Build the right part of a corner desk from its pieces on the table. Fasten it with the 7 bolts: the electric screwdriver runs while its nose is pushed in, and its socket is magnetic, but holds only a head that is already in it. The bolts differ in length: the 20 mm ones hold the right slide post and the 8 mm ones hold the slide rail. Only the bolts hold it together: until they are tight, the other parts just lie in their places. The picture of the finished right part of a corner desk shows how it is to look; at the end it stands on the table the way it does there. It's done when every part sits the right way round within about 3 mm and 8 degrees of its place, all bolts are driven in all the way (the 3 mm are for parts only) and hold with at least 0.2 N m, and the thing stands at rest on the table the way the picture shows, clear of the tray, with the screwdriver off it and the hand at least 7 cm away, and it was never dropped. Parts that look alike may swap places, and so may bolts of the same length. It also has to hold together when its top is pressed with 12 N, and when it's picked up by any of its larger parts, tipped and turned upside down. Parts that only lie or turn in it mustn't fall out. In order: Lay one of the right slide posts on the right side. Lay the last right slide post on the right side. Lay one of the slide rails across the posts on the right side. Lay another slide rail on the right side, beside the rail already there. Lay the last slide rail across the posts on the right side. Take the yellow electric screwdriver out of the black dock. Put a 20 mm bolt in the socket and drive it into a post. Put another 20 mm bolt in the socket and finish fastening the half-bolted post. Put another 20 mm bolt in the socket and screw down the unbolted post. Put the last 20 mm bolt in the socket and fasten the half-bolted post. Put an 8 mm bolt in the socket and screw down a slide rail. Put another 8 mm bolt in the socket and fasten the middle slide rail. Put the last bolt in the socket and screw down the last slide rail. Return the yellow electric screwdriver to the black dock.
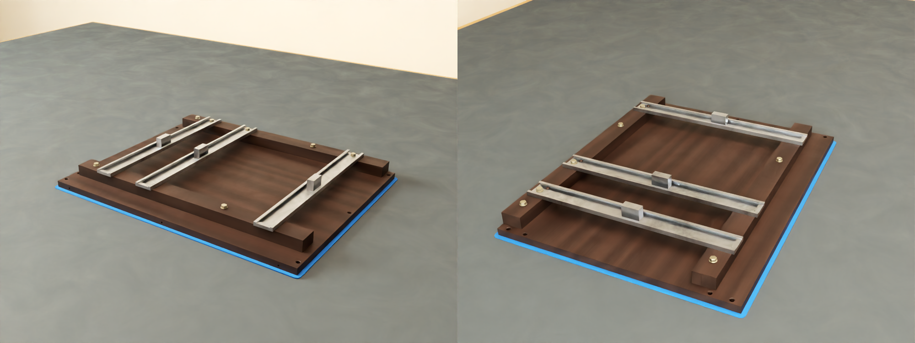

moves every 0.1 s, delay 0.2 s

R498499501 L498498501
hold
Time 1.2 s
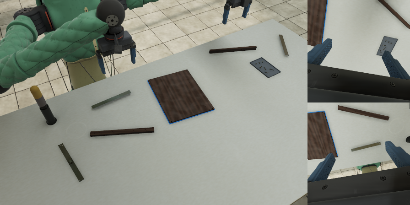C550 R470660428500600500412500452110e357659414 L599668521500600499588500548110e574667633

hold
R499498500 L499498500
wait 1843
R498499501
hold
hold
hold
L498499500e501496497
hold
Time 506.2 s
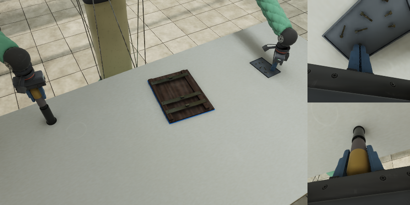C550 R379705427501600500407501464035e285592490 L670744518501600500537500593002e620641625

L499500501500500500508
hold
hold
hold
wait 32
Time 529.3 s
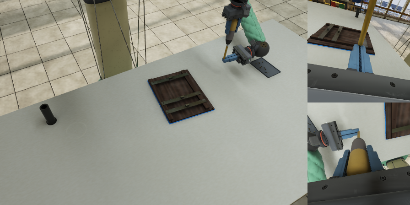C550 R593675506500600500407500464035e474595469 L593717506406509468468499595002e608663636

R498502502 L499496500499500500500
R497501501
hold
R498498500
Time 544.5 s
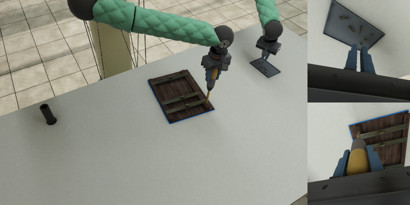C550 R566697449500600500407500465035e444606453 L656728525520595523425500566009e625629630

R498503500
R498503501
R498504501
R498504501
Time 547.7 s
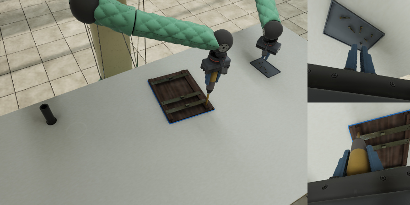C550 R567701449500600500407500465035e444610453 L656728525520595523425500566009e625629630

hold
R498503501
hold
hold
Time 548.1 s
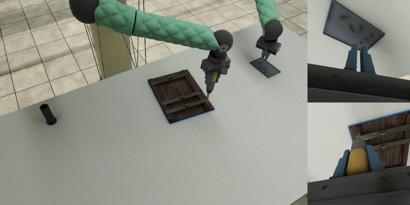C550 R567701449500600500406500465035e444610453 L656728525520595523425500566009e625629630

hold
hold
R498503501
hold
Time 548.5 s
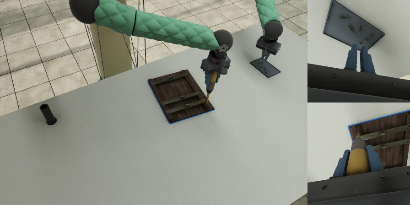C550 R567702449500600500407500465035e444610453 L656728525520595523425500566009e625629630

hold
hold
R498503500
L499503500
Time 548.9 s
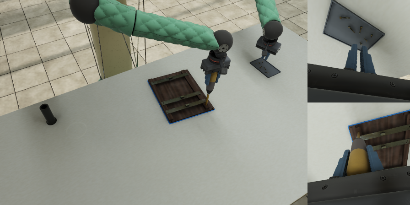C550 R566702449500600500407500465035e444610453 L656728525520595523425500566009e625629630

L498512501
R498503501 L498521501
L499526501e494515482
L500524500500500499500
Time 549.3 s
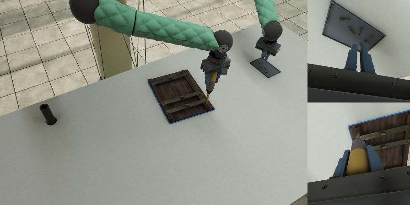C550 R566702449500600500407500465035e444610454 L656732525520595523425500566009e624631629

L500516500
L499511500
L499507499500500500500
L498505499
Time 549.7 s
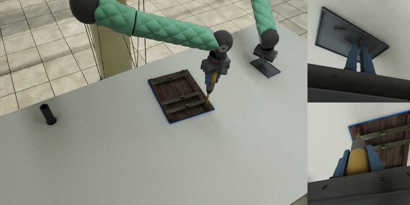C550 R567702449500600500407500464035e444610453 L656742525521595523425500566009e623635626

hold
hold
L499500501
R498504501
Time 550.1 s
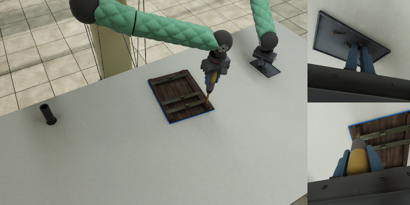C550 R566702449500600500407500464035e444610453 L656743525521595524425500566009e622636625

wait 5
R498503500
hold
hold
R498503501
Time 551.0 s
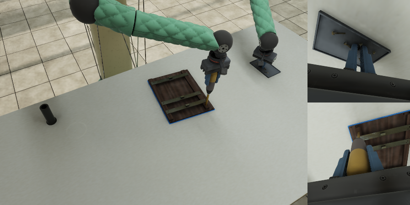C550 R566702449500600500407500464035e444611454 L656744525521595524425500566009e622636625

hold
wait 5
L499500501500500500497
hold
hold
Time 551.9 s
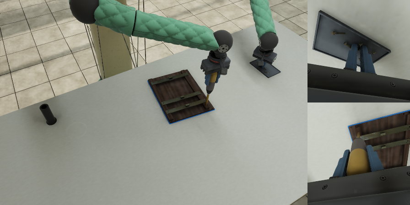C550 R566702449500600500407500465035e444610454 L656744525521595524425500566009e622636625

hold
hold
hold
hold
hold
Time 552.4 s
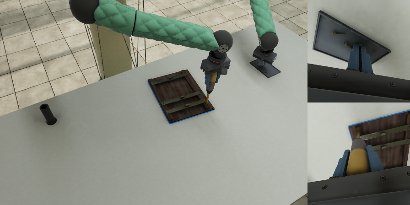C550 R566702449500600500407500465035e444610454 L656744525520595524425500566002e622636625

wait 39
L499499501
R498501501 L498496501
R498498501 L497491501
R499493502 L493482499499500501500
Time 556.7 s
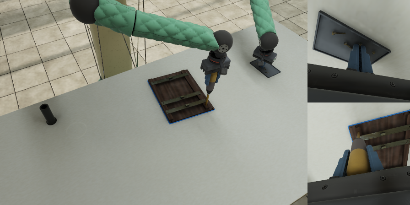C550 R566702449500600500406500465035e444610454 L656744525520595524425500566002e622636625

R500490503 L487473498497500502500
R501482508 L475469496491500508500
R504472514 L465469495485501516500e504490523
R507466522 L457473493480502521500
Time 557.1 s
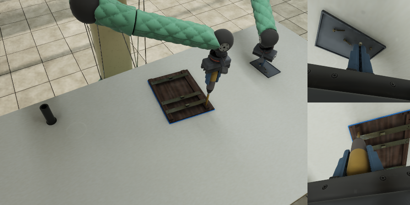C550 R567700450499600500407499465035e444608453 L652736524518596520425500566002e624632631

R512463529 L453477491478502523500
R515464533 L452482490477501524500
R516468536 L452485488476501524500
R518473538 L452487487477501524500e495509517
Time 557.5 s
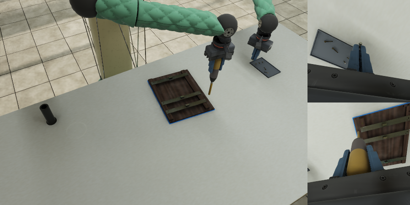C550 R571686460500600500407500465035e448601454 L634725520489599491427498569002e625628646

R518476540 L452488486476501524500
R518477540 L454489487476501523500
R518477541 L454490488476501523500
R518480543 L457490487477501522500
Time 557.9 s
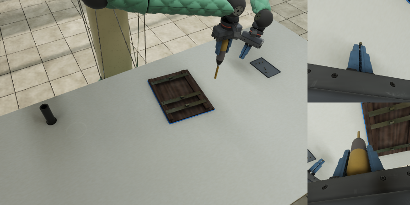C550 R579675476500600500406500465035e456596458 L615721515457581460429497571002e622631656

R518484544 L461492487479500520500
R517487542 L470496489484500515500
R516489540 L478499490489500510500
R512495530 L488499493494500505500
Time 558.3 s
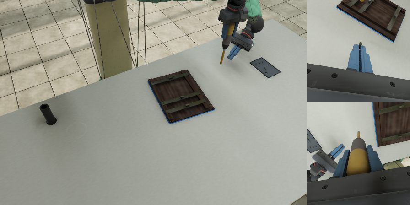C550 R587668494500600500406500465035e467594464 L598717509437550440431499572002e616644660

R508500520 L494499497
R503501510
R499499503
hold
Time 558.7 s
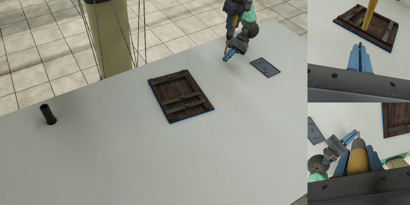C550 R593668506500600500407500464035e473594468 L594717507434541437431500572002e614648659

hold
hold
hold
hold
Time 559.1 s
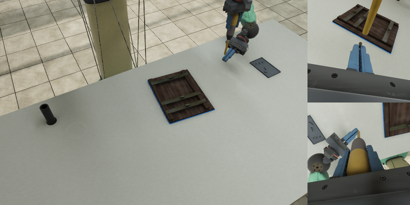C550 R593668506500600500406500465035e473594468 L594717507434541437431500572002e614648659

hold
hold
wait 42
R499499501
R500504501
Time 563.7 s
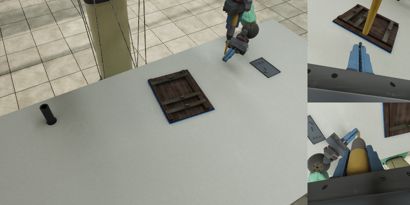C550 R593668506500600500407500465035e473594468 L594717507434541437431500572002e614648659

R501508501
R501509501
R501506501
L499497501
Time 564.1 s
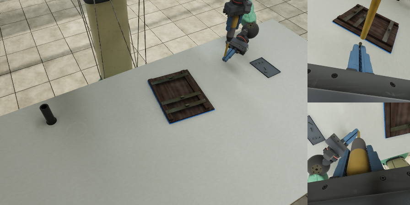C550 R594672506500600500406500465035e474596469 L594717507434541437431500572002e614648659

hold
hold
hold
hold
